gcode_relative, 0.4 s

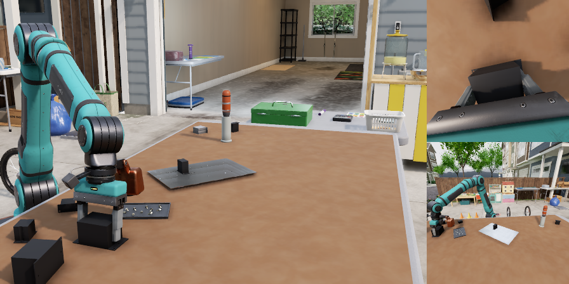R 620 -525 22, -1 -14 -99, -100 9 0, 77. Camera 1116 -1372 475, -25 94 -25, 97 26 0

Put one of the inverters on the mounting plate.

G91 G1 X5.2 Y19.6 Z47.6 A0.1 B0.1 C-1.0 S66.5
